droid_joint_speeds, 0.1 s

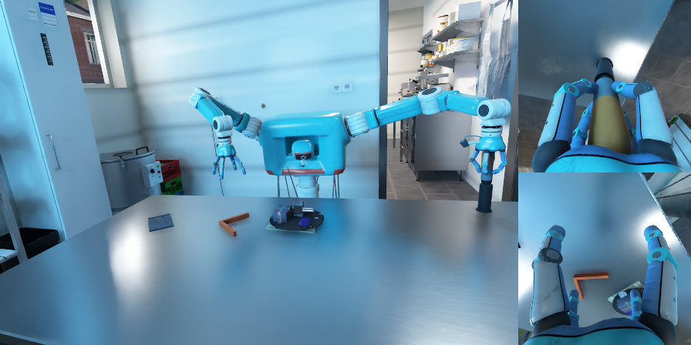R joints 132 70 -125 115 -61 65 141, 419 -270 169, 0 0 -100, 0 100 0, 126, tips 0 -73 123, 73 0 123, 0 73 123, -73 0 123. L joints 100 104 -112 66 -67 82 -143, 366 710 152, 0 0 -100, -50 -87 0, 27, tips 0 23 123, 20 0 122, 0 -18 122, -20 0 123. Torso joints 332. Base. Camera 1599 291 483, -91 -32 -24, -31 95 -9

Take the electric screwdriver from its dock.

[0.00, 0.00, 0.00, 0.00, 0.00, 0.00, 0.00, 0.00, 0.000, 0.000, 0.000, 0.000, 0.000, 0.000, 0.000, 0.000, 0.000, 0.000, 0.000, 0.000, 0.00, 0.00, 0.00, 0.00, 0.00, 0.00, 0.00, 0.90, 0.000, 0.000, 0.000, 0.000, 0.000, 0.000, 0.000, 0.000, 0.000, 0.000, 0.000, 0.000, 0.000, 0.000, 0.000, 0.00]
